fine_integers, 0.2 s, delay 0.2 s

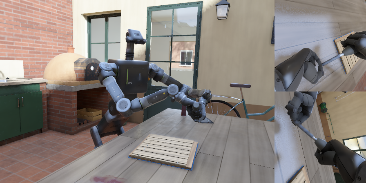R 607 64 878, 49 -15 -86, 52 84 15, 0, tips 35 63 103, 20 36 70, 5 35 70, -9 30 66, -21 29 65. L 492 166 846, -32 -87 -38, -72 -4 70, 0, tips 18 -39 106, 19 -51 108, 7 -45 63, -10 -43 56, -22 -42 51. Base. Camera 1284 -922 1198, -77 62 -14, 62 78 3
60718,6351,87828,7549,24952,-33,0,3538,6332,10285,1997,3628,6998,505,3472,6990,-896,3035,6638,-2091,2893,6482,49202,16559,84620,16961,-10051,2401,0,1775,-3859,10608,1913,-5112,10803,662,-4498,6270,-1037,-4255,5616,-2168,-4166,5097,0,0,0

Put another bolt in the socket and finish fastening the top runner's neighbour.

61531,5222,88724,7546,25019,0,0,3432,6646,10165,2156,4613,5521,533,4270,5790,-1018,4223,5051,-2183,4083,4802,49072,16724,84513,16961,-10048,2399,105,1764,-3298,10605,1866,-5775,10788,661,-4450,6468,-1048,-4218,5699,-2147,-4115,5247,-2,2,-1
